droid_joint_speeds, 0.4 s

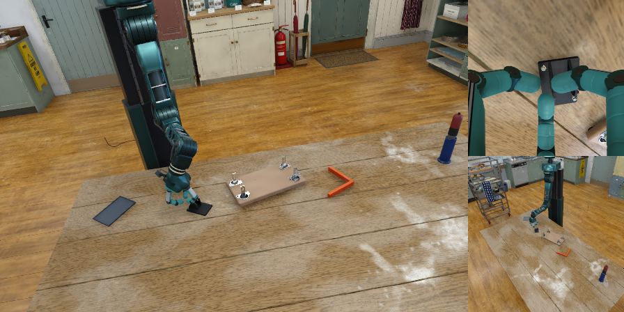R joints 6 8 88 -34 -95 -100, 405 -83 51, -6 11 -99, 2 99 11, 15, tips 0 -16 136, 14 8 136, -13 8 136. Torso joints 755. Base. Camera 1337 -311 870, -74 37 -56, 51 85 -11

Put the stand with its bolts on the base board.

[0.00, 0.00, 0.15, -0.01, -0.12, -0.09, 0.90, 0.000, 0.000, 0.000, 0.000, 0.000, 0.000, 0.000, 0.000, 0.000, 0.000, 0.000, 0.000, 0.000]
